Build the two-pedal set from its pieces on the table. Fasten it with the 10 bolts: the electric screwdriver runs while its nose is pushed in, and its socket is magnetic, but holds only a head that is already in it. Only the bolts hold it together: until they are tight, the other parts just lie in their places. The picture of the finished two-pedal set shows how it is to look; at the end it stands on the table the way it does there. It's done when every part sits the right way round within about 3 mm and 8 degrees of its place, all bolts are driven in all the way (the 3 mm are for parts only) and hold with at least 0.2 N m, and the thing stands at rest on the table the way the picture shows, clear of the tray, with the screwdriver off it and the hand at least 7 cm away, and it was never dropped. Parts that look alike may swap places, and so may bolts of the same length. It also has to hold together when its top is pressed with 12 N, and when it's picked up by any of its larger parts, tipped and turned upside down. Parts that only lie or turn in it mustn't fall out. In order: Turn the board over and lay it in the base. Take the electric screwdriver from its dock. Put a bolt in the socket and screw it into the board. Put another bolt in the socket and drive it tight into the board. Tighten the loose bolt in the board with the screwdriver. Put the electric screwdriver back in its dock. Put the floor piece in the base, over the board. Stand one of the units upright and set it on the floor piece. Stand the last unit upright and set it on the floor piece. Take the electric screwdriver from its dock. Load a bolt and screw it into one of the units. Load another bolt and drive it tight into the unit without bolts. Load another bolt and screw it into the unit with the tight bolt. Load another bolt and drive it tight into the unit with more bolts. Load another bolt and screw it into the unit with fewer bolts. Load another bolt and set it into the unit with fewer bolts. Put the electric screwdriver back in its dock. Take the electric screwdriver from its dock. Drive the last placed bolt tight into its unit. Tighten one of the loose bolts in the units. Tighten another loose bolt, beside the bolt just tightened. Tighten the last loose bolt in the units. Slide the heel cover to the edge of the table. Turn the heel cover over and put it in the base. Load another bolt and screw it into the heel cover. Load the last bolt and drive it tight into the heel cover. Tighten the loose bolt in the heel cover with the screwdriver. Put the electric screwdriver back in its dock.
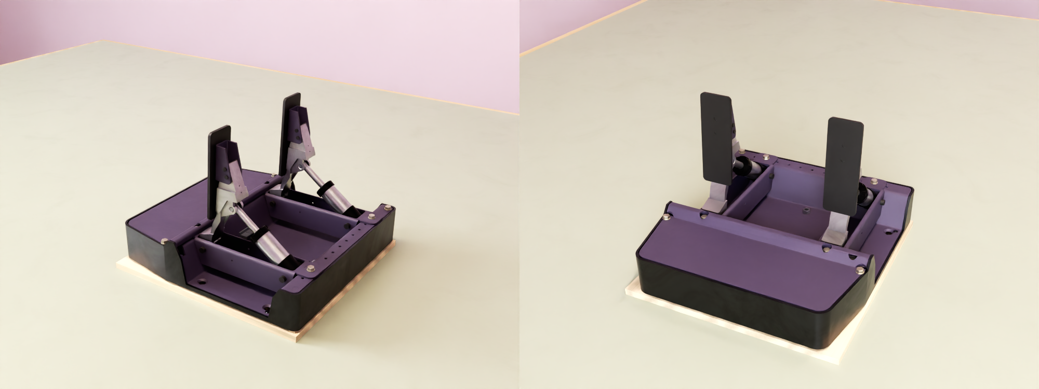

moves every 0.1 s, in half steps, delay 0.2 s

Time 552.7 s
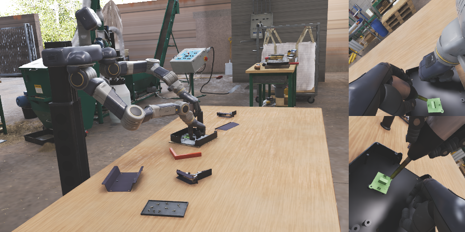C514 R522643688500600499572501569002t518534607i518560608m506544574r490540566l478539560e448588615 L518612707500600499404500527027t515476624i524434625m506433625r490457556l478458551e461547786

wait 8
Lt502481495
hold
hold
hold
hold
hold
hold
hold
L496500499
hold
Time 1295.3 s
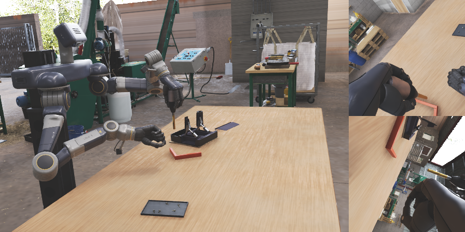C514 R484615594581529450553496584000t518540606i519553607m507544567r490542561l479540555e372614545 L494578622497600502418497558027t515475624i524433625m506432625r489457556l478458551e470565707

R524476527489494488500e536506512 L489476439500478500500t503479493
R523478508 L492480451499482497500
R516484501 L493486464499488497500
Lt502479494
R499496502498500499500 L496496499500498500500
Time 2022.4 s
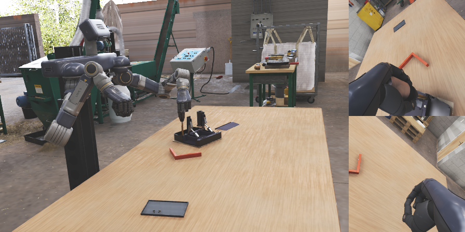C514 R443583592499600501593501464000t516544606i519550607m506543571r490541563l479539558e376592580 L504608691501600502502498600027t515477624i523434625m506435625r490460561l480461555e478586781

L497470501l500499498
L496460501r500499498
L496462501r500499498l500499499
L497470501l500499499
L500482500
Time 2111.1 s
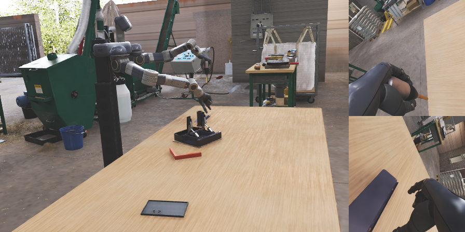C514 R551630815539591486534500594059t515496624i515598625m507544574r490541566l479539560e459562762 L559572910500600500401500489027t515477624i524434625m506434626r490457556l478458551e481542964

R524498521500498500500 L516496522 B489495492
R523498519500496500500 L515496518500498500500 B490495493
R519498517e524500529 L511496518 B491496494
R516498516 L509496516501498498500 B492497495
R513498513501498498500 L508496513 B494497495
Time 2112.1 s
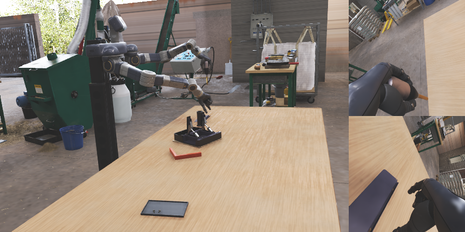C514 R551630815540591486534500594059t515496624i515598625m507544574r490541566l479539560e454564770 L559572911500600501401500489027t514477624i524434625m506434626r490457556l478458551e475543957

hold
hold
hold
hold
hold
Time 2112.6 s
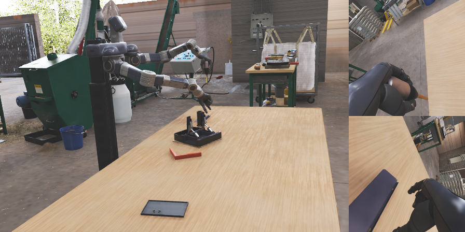C514 R551631815540591486534500594059t515496624i515598625m507544574r490541566l479539560e454564770 L559572911500600501401500489027t514477624i524434625m506434626r490457556l478458551e475543957

hold
hold
hold
hold
hold
hold
hold
hold
hold
hold
hold
hold
hold
hold
hold
Lt502479494
hold
Lm500510496
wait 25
Lt503479494
hold
hold
Lt502479494
hold
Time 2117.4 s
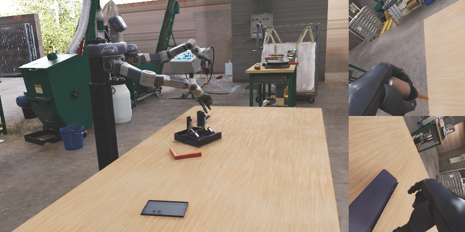C514 R551631815540591486534500594059t515496624i515598625m507544574r490541566l479539560e454564770 L559572911500600501401500489027t515477624i524434625m507434626r490457556l478458551e475543957

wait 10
Lt501479494
hold
hold
hold
hold
Lt502479494i498510497
hold
hold
R496500499
R496512499
R498526499 Lm499510496
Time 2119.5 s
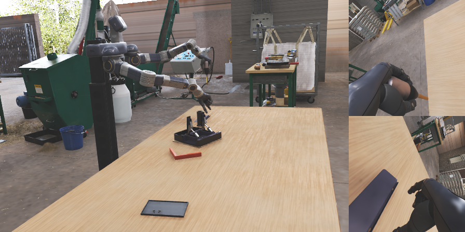C514 R551631815540591486534500594059t515496624i515598625m507544574r490541566l479539560e454564770 L559572911500600501401500489027t515477624i524434625m507434626r490457556l478458551e475543957

R496540501
R494548500
R496540499
R496528499
R491516501
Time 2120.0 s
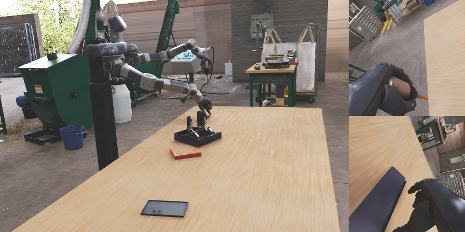C514 R551640815540591486534500594059t515496624i515598625m507544574r490541566l479539560e454569773 L559572911500600501401500489027t515477624i524434625m506434625r490457556l478458551e475543957

R487508502500502500500
R478502503500504500500
R470498507500506500500e490490475
R457498513i501499500 Lt501479494
R450500517t502499500
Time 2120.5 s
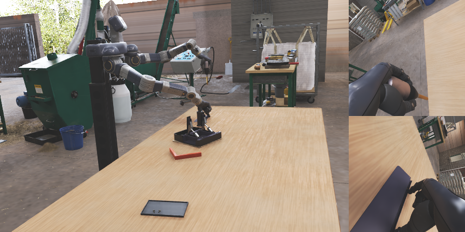C514 R548644816540591485536500593059t513497624i514598625m507544574r490541566l479539560e452572773 L559572911500600501401500489027t515477624i524434625m506434625r490457556l478458551e475543957

R449500518t503499500e484486473
R451500519i502500501
R451500519t504500500
R452500517
R454498518e496474486
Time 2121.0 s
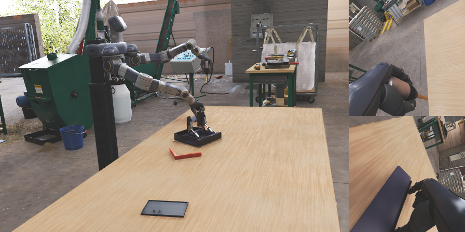C514 R536644820540590484537500593059t514496624i514598625m507544574r490541566l479539560e448567764 L559572911500600501401500489027t515477624i524434625m506434625r490457556l478458551e475543957

R455496520i502499500
R456498518t503500500
R456498517
R461498516e498486493
R466498514
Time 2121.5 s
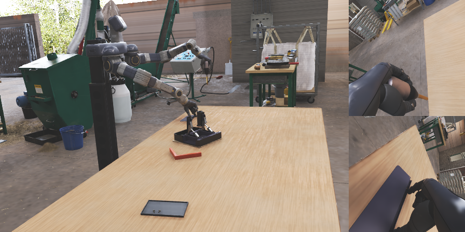C514 R523644825539591484537500593059t516496624i516597626m507544574r490541566l479539560e447560759 L559572911500600501401500489027t515477624i524434625m506434625r490457556l478458551e475543957

R466500514
R466500514i500501500
R469500510t501501501
R474500508
R478500507
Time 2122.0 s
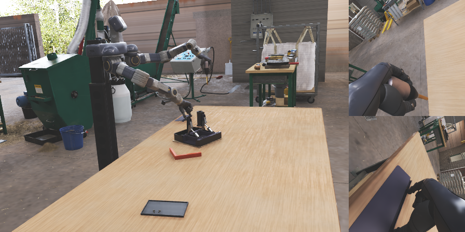C514 R515644828540590484537500593059t515496624i515598625m507544574r490541566l479539560e443562757 L559572911500600501401500489027t515477624i524434625m506434625r490457556l478458551e475543957

R484500505i500499500
R491498501
R496498501
hold
Rt502500500
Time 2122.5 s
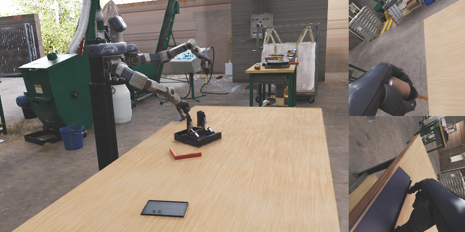C514 R513644829539591484537500593058t515497625i515597625m507544574r490541566l479539560e441564756 L559572911500600501401500489027t515477624i524434625m506434625r490457556l478458551e475543957

hold
Rt502500499
Ri501500500
hold
Rt501499500
hold
Rt500499500
hold
hold
hold
Rt499500500
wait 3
Ri499500500
hold
Lt501479494
hold
hold
Ri501500500
hold
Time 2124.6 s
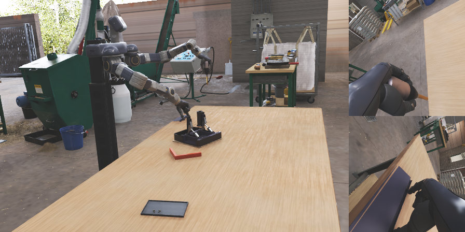C514 R513644829539591484537500593059t515496624i515597625m507544574r490540566l479539560e441564756 L559572911500600501401500489027t514477624i524434625m506434625r490457556l478458551e475543957

hold
hold
hold
hold
hold
hold
hold
hold
hold
hold
hold
hold
hold
hold
hold
hold
Ri499500500
hold
hold
hold
Ri501500500
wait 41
Li499510498
hold
hold
hold
hold
hold
Li498510497
hold
hold
hold
hold
hold
hold
hold
hold
hold
hold
hold
Lt502479494
hold
hold
hold
hold
hold
hold
hold
hold
hold
hold
hold
hold
hold
hold
hold
hold
hold
hold
hold
hold
hold
Lt503479494
hold
hold
hold
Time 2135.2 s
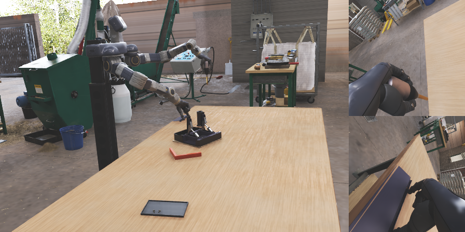C514 R513644829539591484537500593059t515496624i515597625m507544574r490541566l479539560e441564756 L559572911500600501401500489027t514477624i524435626m506435625r490457556l478458551e475543957

hold
hold
hold
hold
hold
Lt502479494
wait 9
Lt501479494
hold
hold
hold
hold
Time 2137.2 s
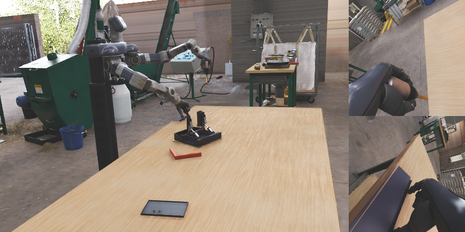C514 R513644829539591484537500593059t515496624i515597625m507544574r490541566l479539560e441564756 L559572911500600501401500489027t514477624i524434626m506435625r490457556l478458551e475543957

hold
hold
hold
hold
hold
hold
hold
Lt502479494
hold
hold
hold
hold
Lm500509497
hold
hold
hold
hold
hold
Li498511497
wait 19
Lt503479494
hold
hold
hold
hold
Lt502479494
hold
hold
hold
hold
hold
hold
hold
hold
hold
hold
Lt501479494
hold
hold
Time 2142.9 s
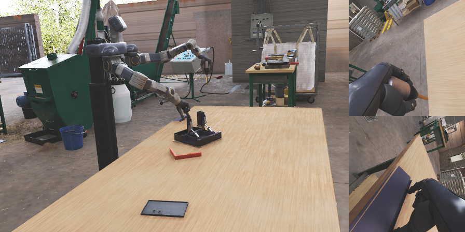C514 R513644829539591484537500593059t515496624i515597625m507544574r490541566l479539560e441564756 L559572911500600501401500489027t515477624i524434626m507435626r490457556l478458551e475543957

R494500500
R488500504
R481498506
R481498506 Lt502479494
R486498504
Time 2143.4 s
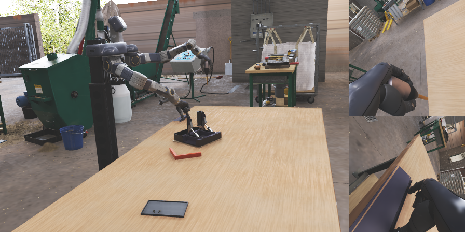C514 R511644830539591484537500593059t514496624i515597625m507544574r490541566l479539560e440566755 L559572911500600501401500489027t514477624i524434626m507434626r490457556l478458551e475543957

hold
R496500501t502501501
hold
hold
hold
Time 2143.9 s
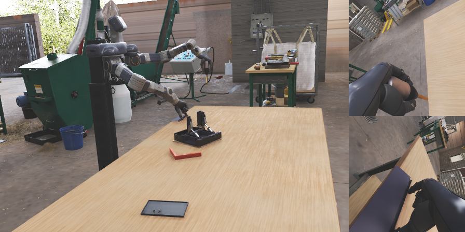C514 R509644830539591484537500593059t514496624i515597625m507544574r490541566l479539560e439567755 L559572911500600501401500489027t515477624i524434626m507434626r490457556l478458551e475543957

Rt502501500
hold
hold
Rt503500500
hold
hold
Rt503501500i500499501
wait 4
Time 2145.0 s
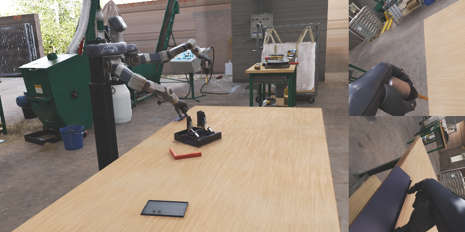C514 R509644830539591484536500593059t515496624i515597626m507544574r490541566l479539560e439567755 L559572911500600501401500489027t515477624i524434626m507434626r490457556l478458551e475543957

Ri501500500
hold
Ri501500499
hold
hold
hold
Rt502500501
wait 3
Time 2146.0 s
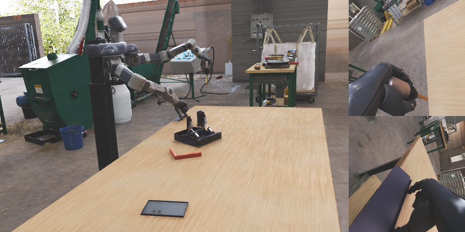C514 R509644830539591484537500593059t516496625i515597625m507544574r490541566l479539560e439567755 L559572911500600501401500489027t515477624i524434626m507434626r490457556l478458551e475543957

Ri500501500
hold
Rt502501499
hold
Rt501500499
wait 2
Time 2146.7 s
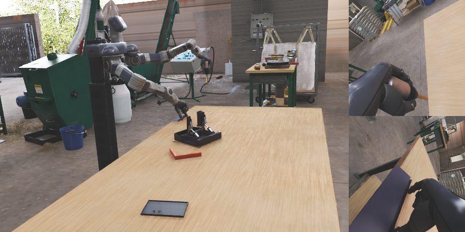C514 R509644830539591484537500593059t516496624i515598625m507544574r490541566l479539560e439567755 L559572911500600501401500489027t515477624i524434626m507434626r490457556l478458551e475543957

hold
R496498499
hold
hold
Rt500500501
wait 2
Ri500499500
hold
Lm499509496
hold
Rt500500499
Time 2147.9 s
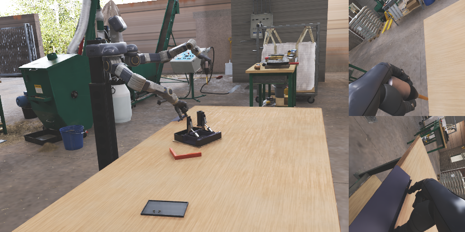C514 R509644830539591484537500593059t515496625i515597625m507544574r490541566l479539560e439567755 L559572911500600501401500489027t515477624i524434626m507434626r490457556l478458551e475543957

Rt499500499
hold
hold
hold
hold
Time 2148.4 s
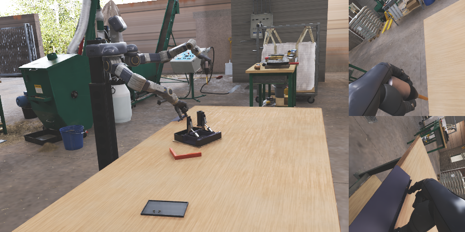C514 R509644830539591484537500593058t515496624i515597625m507544574r490541566l479539560e439567755 L559572911500600501401500489027t515477624i523434625m506435625r490457556l478458551e475543957

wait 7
Li498511496
hold
hold
hold
hold
Li499511497
Lt501479494
hold
hold
hold
hold
hold
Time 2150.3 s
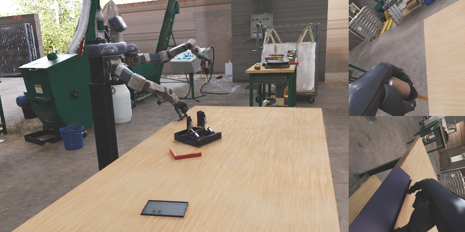C514 R509644830539591484537500593058t515496624i515597625m507544574r490541566l479539560e439567755 L559572911500600501401500489027t514477624i524434625m506435625r490457556l478458551e475543957

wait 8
R495500502
R493500502
R491500501
R491500501t501500501
R493498502i500501501
Lm501509497
Rt502500500
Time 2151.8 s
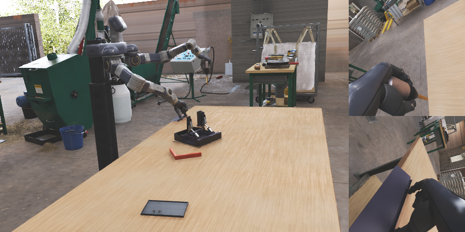C514 R508644830539591484537500593059t514496624i515597625m507544574r490541566l479539560e438568755 L559572911500600501401500489027t514477624i524434625m506435625r490457556l478458551e475543957

hold
hold
Ri500499499
hold
Rt502500500
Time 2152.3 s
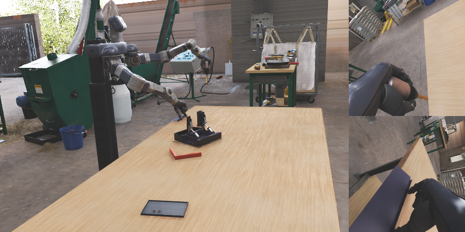C514 R508644831539591484537500593059t514496624i515597626m507544574r490541566l479539560e438568755 L559572911500600501401500489027t514477624i524435625m507434626r490457556l478458551e475543957

Lt502479495
Rt502500500
Lt502479494
hold
Lt503479494
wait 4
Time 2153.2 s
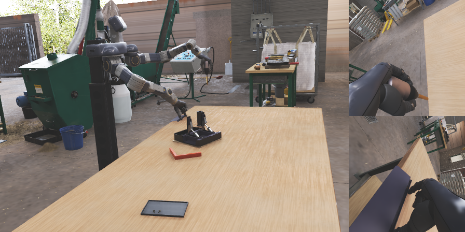C514 R508644831539591484536500593059t515496624i515597625m507544574r490541566l479539560e438568755 L559572911500600501401500489027t515477624i524434626m507434626r490457556l478458551e475543957

hold
hold
Rt502501500
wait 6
Lm499509496
Rt502500501
hold
hold
hold
hold
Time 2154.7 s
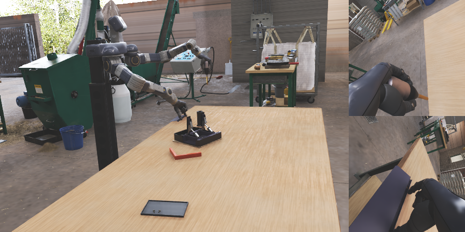C514 R508644831539591484536501593059t515496625i515597625m507544574r490541566l479539560e438568755 L559572911500600501401500489027t515477624i524434626m506435625r490457556l478458551e475543957

hold
Rt501500499
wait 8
Rt501500501
hold
hold
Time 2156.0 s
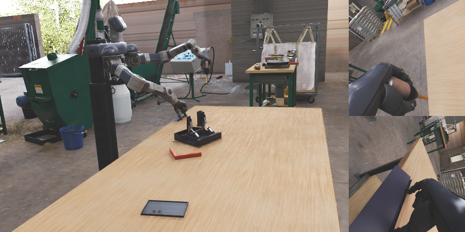C514 R508644831539591484537500593059t515496624i515597625m507544574r490541566l479539560e438568755 L559572911500600501401500489027t515477624i524434626m506435625r490457556l478458551e475543957

Rt501501500
hold
Lt502479494
hold
R501498498
R505496498t500502500i500497500
R510484495t499503501i500495501 Lm500509497
R513468492t499510501i500488501m500500498r500500498l500500498e516462497
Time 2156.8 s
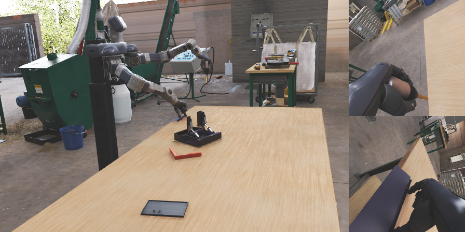C514 R508644831539591484537500593058t516497625i515597625m507544574r490541566l479539560e438568755 L559572911500600501401500489027t515477624i524434626m506435625r490457556l478458551e475543957

R511452493t500521501i501478501m500500497r500500497
R508440494t501531498i502470498m500500497l501500497
R508442496t502529496i503472496m500500497r500500497e510450495
R505454498t499493499i499511500m500500503r500500502l500500502
R502474501t499482500i498520501m500500502r500500502l500500502
